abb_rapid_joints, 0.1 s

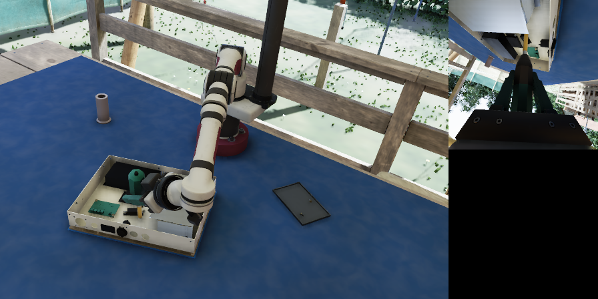R joints -26 73 39 -90 133 63, 468 53 134, -17 -81 -57, 96 -1 -27, 34. Camera 969 546 768, -71 -39 -58, -54 84 9
MoveAbsJ [-25.9,73.0,39.1,-90.4,132.5,62.9], vmax, fine, tool0;
g_MoveTo 33.8;

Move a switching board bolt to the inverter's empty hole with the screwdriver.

MoveAbsJ [-25.9,73.0,38.4,-90.9,133.2,62.1], vmax, fine, tool0;
g_MoveTo 0.0;
